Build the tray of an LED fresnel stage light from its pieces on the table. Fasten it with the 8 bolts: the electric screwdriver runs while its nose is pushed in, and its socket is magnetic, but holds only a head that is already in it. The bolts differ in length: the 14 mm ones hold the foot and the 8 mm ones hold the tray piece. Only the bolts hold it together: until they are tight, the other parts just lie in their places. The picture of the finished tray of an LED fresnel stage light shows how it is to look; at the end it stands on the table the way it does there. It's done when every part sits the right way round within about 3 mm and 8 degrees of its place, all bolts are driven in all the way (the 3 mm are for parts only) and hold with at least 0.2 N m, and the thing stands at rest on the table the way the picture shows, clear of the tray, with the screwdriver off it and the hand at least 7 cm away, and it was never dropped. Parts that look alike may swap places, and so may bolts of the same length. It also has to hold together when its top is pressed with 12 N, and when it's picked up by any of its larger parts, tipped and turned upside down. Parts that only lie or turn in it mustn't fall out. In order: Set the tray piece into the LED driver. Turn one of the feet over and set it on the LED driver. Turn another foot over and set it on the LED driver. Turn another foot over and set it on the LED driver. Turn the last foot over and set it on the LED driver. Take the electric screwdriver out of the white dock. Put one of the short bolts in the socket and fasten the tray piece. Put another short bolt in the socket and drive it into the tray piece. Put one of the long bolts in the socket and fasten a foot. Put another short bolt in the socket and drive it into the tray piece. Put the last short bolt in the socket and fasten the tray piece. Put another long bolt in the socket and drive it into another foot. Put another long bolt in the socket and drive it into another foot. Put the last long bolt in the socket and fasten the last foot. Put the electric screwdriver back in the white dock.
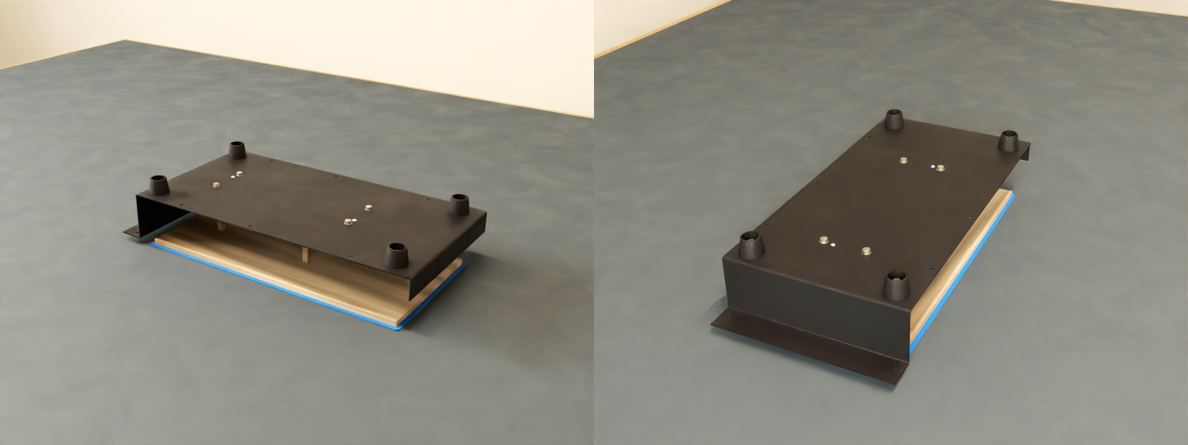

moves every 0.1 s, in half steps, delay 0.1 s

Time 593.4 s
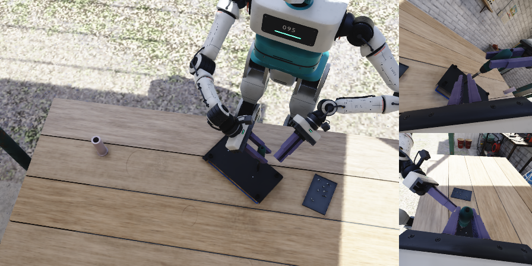C563 R549860407568569473461502408031e490840495 L561877414431540440439423518011e681848460

L538468490574458532500
R500500500 L538474490573454530497e510470488
L537478493571452529500
L535484494570448528500
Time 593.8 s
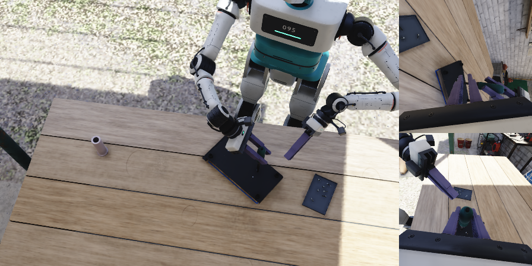C563 R549861407568569473461502408031e490841496 L570869412439558446469420448014e685840457

L533490495569444526500
L534494492566442525500
L536500491563438522500
L536508491560436521500
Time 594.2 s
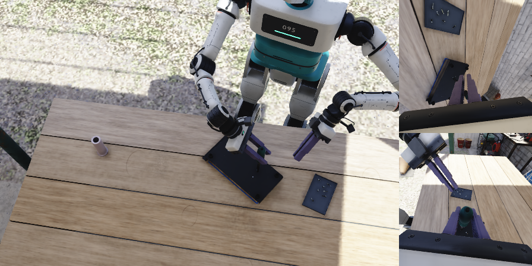C563 R549861407568569473461502408031e490841496 L577867410449573455514455412010e683839455

L534514492558434518500
L535520494557430516500
L537524493555428515500
L538530492551426512500
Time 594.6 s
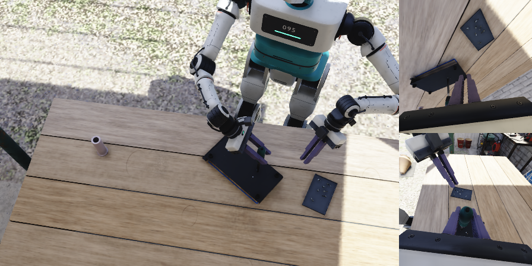C563 R549861407568569473461502408031e490841496 L583870408458583463558493419010e680841454

L538536492547424510500
L537542493546420506500
L536546495545420504500
L534548496539418503503
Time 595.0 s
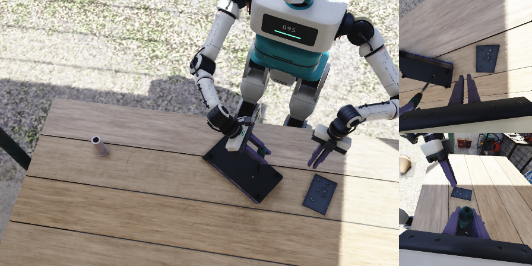C563 R549861407567569473461502408031e490841496 L592878406470592474592521467010e676845453

L533550495536416500503
L535550494535416498503
L537550493531414495496
L538550495528414493500
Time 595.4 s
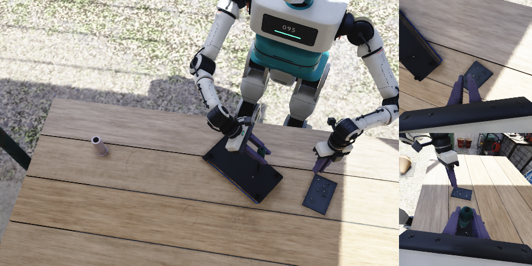C563 R549861407567569473461502408031e490841496 L600889404483597486592521534013e671850453

L536550495524412490500e482504491
L533552495521418487504e486496489
L529554495516430487500
L521556498511448490500
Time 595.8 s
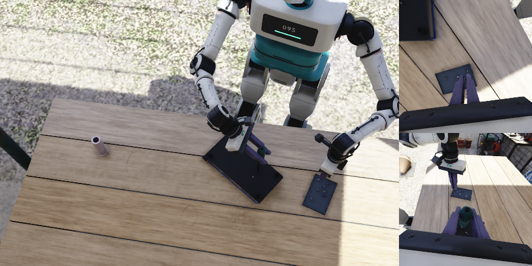C563 R549861407568569473461502408031e490841496 L609902402497600498549503587007e665853452

L512554501504474496500
L504542500
L502520499
L500504500
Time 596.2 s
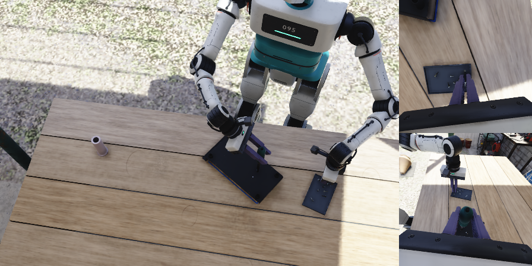C563 R549861407568569473461502408031e490841496 L611911402500600501538500592007e664856454

hold
hold
hold
hold
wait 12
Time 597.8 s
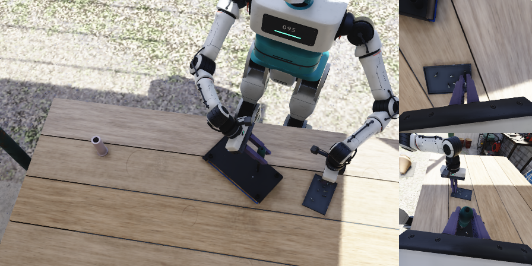C563 R549861407568569473461502408031e490841496 L610911402499600500539500592007e664856454

hold
hold
hold
hold
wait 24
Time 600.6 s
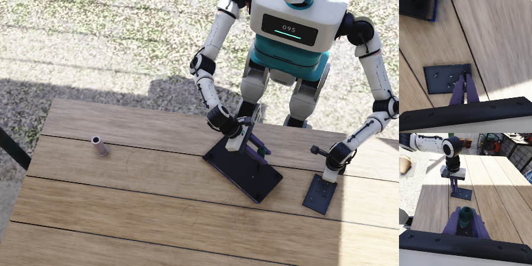C563 R549861407568569473461502408031e490841496 L610911402499600500539500592007e664856454

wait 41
R499500503
R496504504
R494506505
R497506504
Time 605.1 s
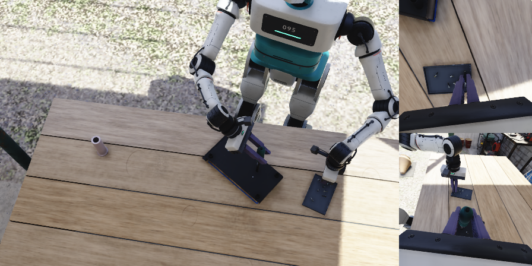C563 R549862408567569473461502408031e490841496 L610911402499600500539500592007e664856454

R501504502
R503502501
R503502501
R502502499
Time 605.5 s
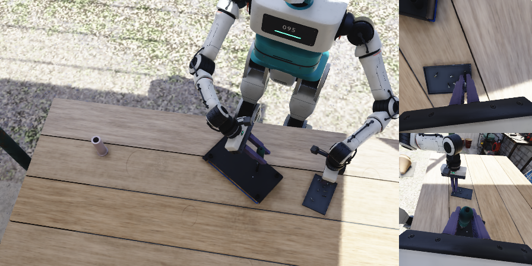C563 R549863408568569473461502408031e490842497 L610911402499600500539500592007e664856454

R502502499
R502502499
hold
R500500500
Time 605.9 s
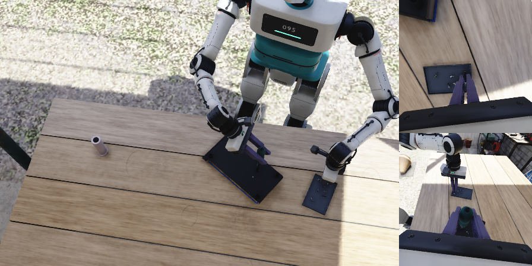C563 R549863408567569473461502408031e490842496 L610911402499600500539500592007e664856454

hold
hold
hold
hold
R500498500
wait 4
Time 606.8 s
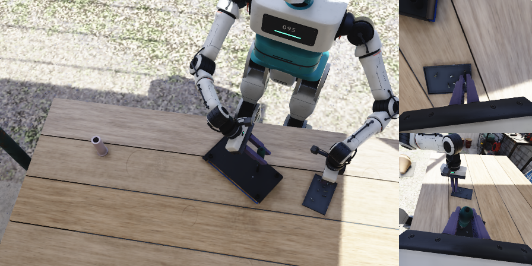C563 R549863408568569473461502408031e490842496 L610911402499600500539500592007e664856454

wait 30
R500500500
R498502501
hold
R496502502
R497502499
R499502498
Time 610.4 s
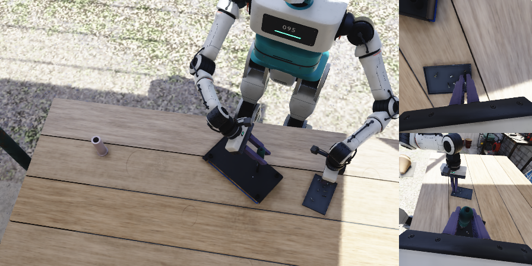C563 R549864408568568473461502408031e490843497 L610911402499600500539500592007e664856454

R501500497
R504500498
R503500501
R502502504
